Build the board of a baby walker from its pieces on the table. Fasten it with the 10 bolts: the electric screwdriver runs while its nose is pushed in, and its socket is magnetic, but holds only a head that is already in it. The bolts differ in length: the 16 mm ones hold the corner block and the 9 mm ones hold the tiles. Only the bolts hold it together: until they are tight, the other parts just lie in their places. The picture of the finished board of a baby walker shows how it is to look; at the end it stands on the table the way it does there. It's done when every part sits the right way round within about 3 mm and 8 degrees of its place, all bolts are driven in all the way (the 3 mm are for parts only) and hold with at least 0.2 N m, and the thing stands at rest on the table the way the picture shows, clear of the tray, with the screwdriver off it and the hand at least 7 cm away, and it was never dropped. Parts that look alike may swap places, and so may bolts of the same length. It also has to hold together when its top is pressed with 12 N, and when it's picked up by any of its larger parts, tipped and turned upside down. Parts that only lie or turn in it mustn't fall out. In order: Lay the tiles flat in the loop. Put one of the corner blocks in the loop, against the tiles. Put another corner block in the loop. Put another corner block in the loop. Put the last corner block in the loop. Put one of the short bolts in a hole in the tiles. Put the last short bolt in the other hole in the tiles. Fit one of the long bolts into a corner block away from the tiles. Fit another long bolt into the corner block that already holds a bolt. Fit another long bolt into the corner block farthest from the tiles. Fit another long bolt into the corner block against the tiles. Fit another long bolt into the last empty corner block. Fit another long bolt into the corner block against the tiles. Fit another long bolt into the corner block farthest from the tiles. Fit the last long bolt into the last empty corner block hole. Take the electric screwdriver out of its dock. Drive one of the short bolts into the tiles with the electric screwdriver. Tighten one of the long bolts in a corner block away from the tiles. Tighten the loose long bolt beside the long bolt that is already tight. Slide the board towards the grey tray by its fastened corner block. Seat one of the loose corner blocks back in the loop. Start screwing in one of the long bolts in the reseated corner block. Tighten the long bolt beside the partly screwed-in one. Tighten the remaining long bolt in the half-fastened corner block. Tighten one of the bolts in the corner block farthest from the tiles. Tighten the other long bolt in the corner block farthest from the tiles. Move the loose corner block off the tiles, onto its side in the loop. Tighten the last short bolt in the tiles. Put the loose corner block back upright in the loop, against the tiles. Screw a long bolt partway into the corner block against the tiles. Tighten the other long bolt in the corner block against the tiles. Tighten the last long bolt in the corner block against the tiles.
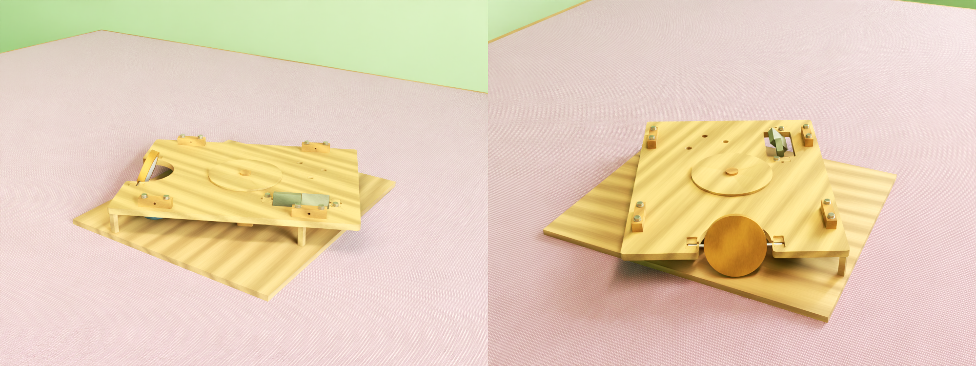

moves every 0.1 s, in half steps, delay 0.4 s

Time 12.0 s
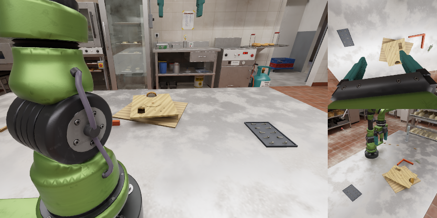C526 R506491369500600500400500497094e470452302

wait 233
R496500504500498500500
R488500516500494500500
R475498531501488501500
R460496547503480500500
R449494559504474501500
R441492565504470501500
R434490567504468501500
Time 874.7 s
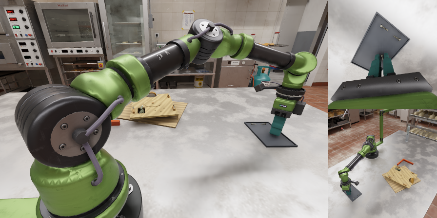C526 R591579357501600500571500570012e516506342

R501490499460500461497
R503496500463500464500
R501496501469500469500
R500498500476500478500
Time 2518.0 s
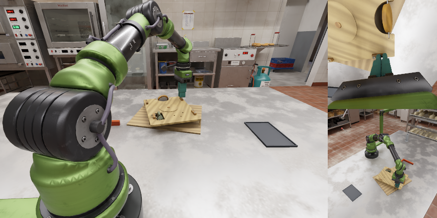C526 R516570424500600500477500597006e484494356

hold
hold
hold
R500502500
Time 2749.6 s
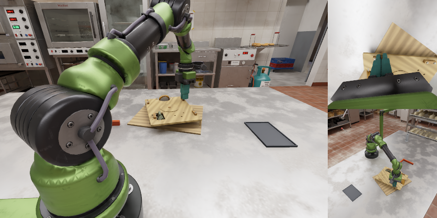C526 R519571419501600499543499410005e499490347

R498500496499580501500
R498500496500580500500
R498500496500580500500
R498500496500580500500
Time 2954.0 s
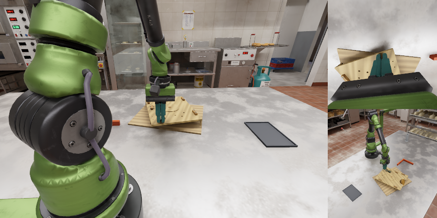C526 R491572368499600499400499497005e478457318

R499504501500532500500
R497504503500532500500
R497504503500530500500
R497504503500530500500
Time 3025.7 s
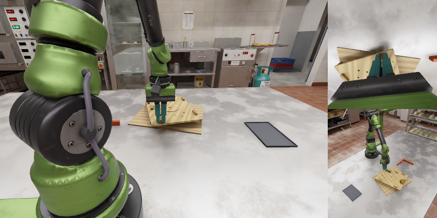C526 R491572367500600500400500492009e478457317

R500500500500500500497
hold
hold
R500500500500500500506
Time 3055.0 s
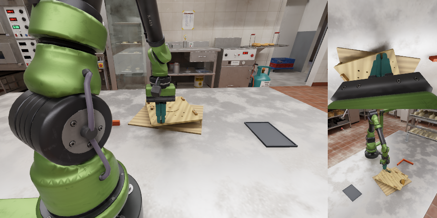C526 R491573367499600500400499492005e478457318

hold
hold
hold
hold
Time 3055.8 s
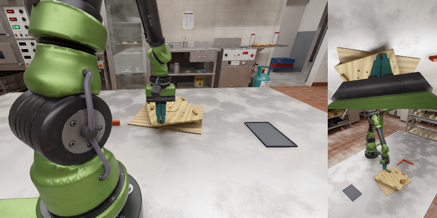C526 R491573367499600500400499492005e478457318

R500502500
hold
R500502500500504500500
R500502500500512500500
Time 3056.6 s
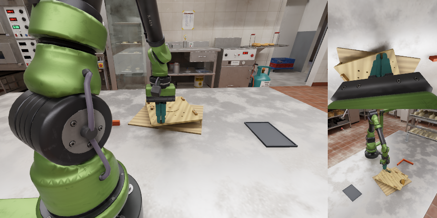C526 R491573367499600500400499493005e478457318

R497502500499532499500
R499502501500532500500
R499502501500532500500
R499502501500532500500
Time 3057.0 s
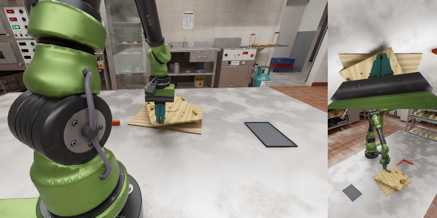C526 R491573367499600500401499511005e477457318

R499504501500532500500
R499504501500532500500
R499504501500532500500
R499504501500532500500
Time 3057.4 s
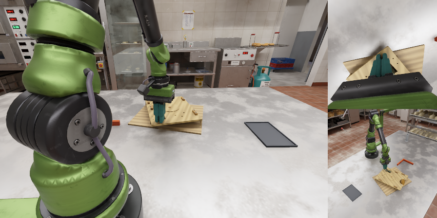C526 R490573368500600500406500534005e476457318

R499502501500532500500e501500501
R499502501500532500500
R499502501500532500500
R499502501500532500500
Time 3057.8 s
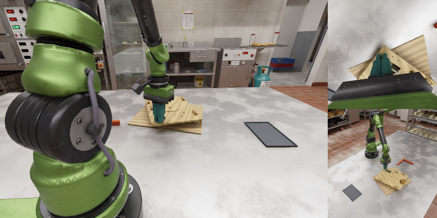C526 R490573368500600500416500555005e474457319

R499502501500532500500
R499502501500530500500
R500502500500530500500
R500502503500532500500
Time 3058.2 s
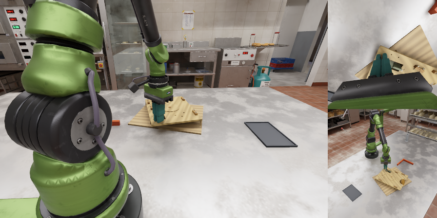C526 R489573368500600500431500573005e474457319

R500502503500532500500
R499504501500532500500
R500504500500528500500
R500502500500520500500
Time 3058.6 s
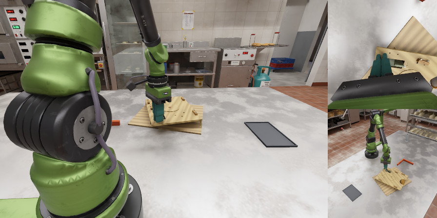C526 R489573369499600500449500586005e473457319

R500502500500512500500
hold
R501502499
hold
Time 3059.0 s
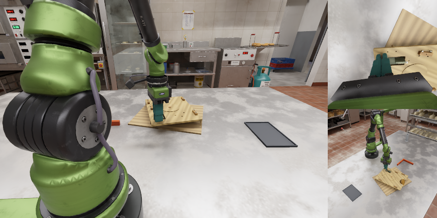C526 R489573369499600500470500595005e472457320

hold
R501502499499500499514
R501502499499500499508
hold
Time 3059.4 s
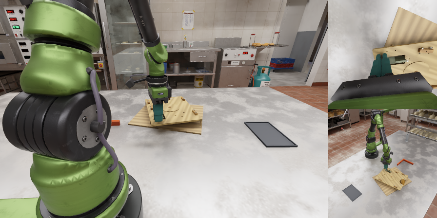C526 R489573369499600501475499597005e472457320

hold
R500500500500500500497
R500500500500500500497
R500500500500498500500
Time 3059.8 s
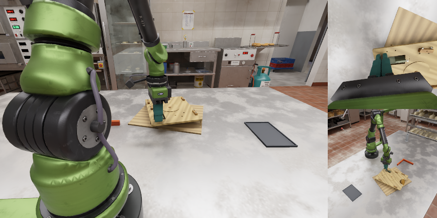C526 R489573369500600500476500597014e471457320

R500498500500492500500
R500496500500484500500
R500496500500474500500
R501498499500468500500
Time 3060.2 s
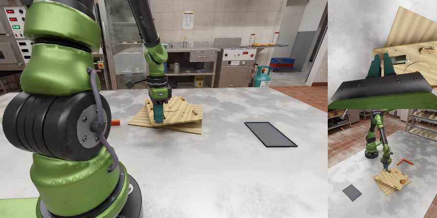C526 R489573369500600500476500597013e472457320

R501498499500464500500
R501500499500462500503
R501502499500462500500
R503502497500462500500
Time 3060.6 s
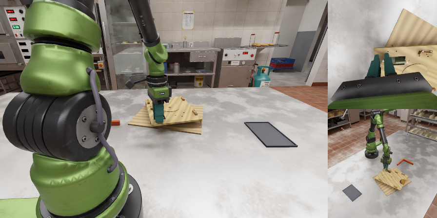C526 R489572369500600500465500594016e472457320

R501500496500462500500
R503500497500462500503
R501500499500464500497
R503500500500464500500
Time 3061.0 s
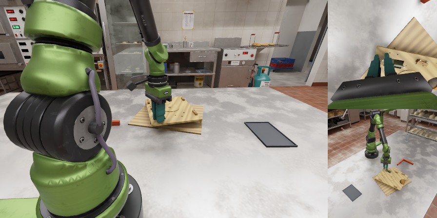C526 R489572369500600500441500581016e473457319

R503500500500462500500
R504500498500462500500
R503500497500462500500
R501500499500464500500
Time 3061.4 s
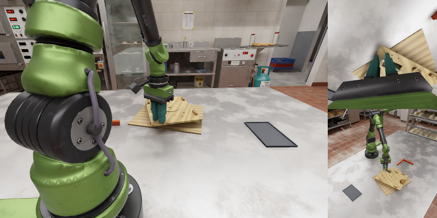C526 R490572368500600500421500561019e474457319

R503500500500464500500
R503500500500462500500
R503500500500462500503
R503500500500464500500
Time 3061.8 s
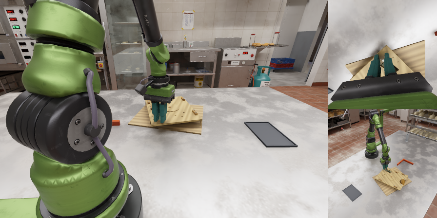C526 R490572368500600500407500536016e476457318

R503500500500470500500
R500500500500478500500
R500500500500488500497
hold
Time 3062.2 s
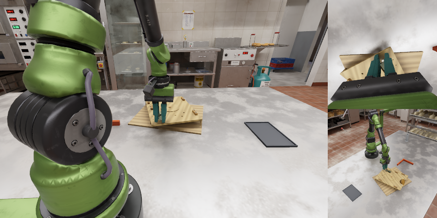C526 R491572368500600500400500509016e477457318

hold
hold
hold
hold
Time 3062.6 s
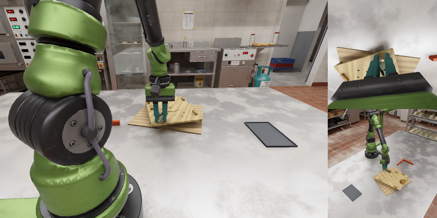C526 R491572368500600500400500492019e478457317

hold
hold
hold
R500500500500500500503
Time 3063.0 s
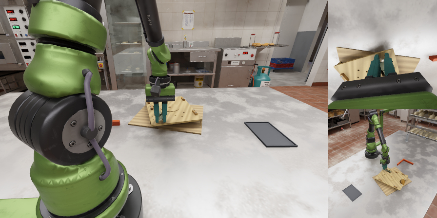C526 R491572368500600500400500492016e478457317

hold
hold
hold
R500500500500500500497
hold
R500500500500500500497
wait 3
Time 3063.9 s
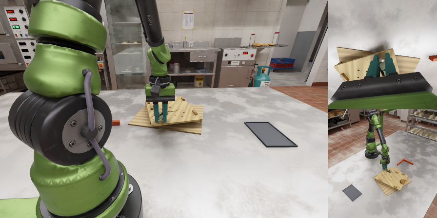C526 R491572368500600500400500492019e478457317

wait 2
R501500499500500500503
R500502497
hold
R500500500500500500497
hold
R500500500500500500497
R500500500
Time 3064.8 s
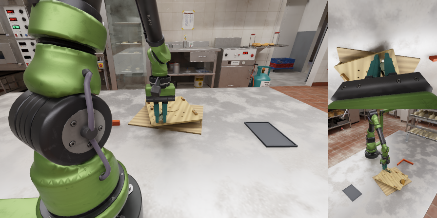C526 R491573367500600500400500492019e478457317

hold
hold
hold
hold
R500500500500500500503
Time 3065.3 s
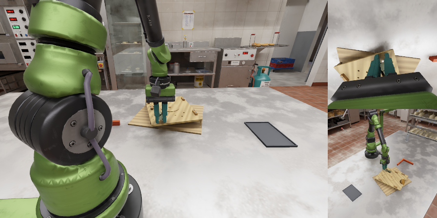C526 R491573367500600500400500492016e478457317

hold
R500500500500500500497
hold
R500500500500500500497
hold
R500500500500500500497
hold
R500500500500500500497
R500500500500500500497
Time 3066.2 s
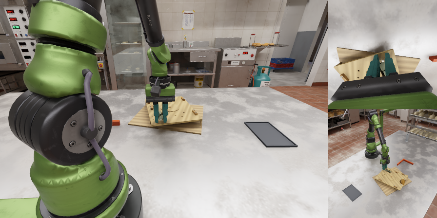C526 R491573367500600500400500492013e478457317

R500500500500500500497
hold
hold
R500500500500500500497
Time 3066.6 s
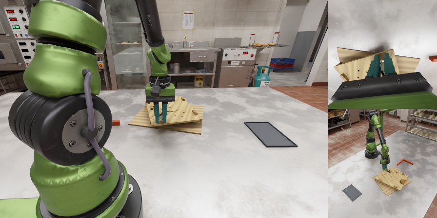C526 R491573367500600500400500492010e478457317

hold
R500500500500500500497
hold
R500500500500500500497
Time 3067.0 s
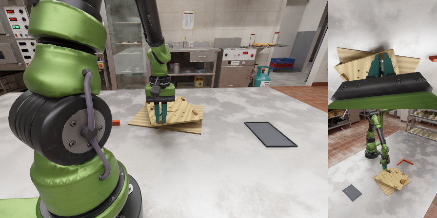C526 R491573367500600500400500492013e478457317

hold
hold
R500500500500500500497
hold
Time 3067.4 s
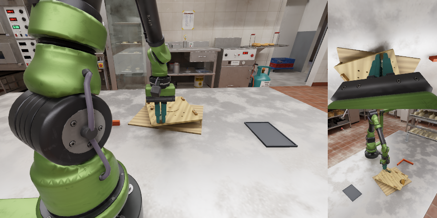C526 R491573367500600500400500492009e478457317

hold
R500500500500500500506
hold
hold
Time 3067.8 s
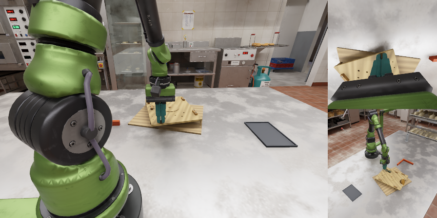C526 R491573367500600500400500492005e478457317

hold
R500500500500506500500
R499500501500512500500
R499500501500520500500
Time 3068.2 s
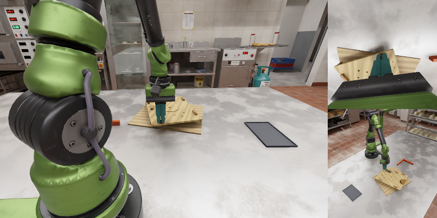C526 R491573367500600500400500492005e478457317

R497500500500526500500
R497500500500530500500
R497502500500532500500
R497502500500532500500
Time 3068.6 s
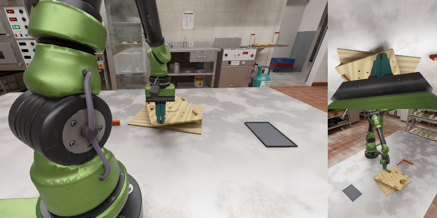C526 R491573367500600500400500497005e478457317

R497500500500530500500
R499502499500530500500
R499502499500532500500
R499502499500532500500
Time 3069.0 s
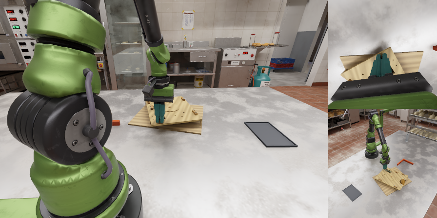C526 R491573367500600500402500518005e476457318

R500502500499532501500
R500502500499532501500
R500502500500532500500
R500502500499530499500
